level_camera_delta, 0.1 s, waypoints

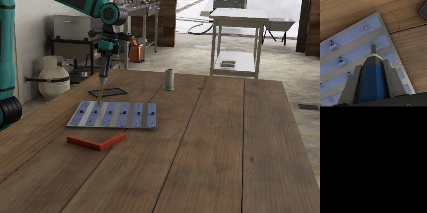R -207 359 1657, -16 99 -5, 22 8 97, 31. Base. Camera 502, 1 29 96, 100 -3 0

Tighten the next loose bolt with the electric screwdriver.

R491499498502500494469 B500500500
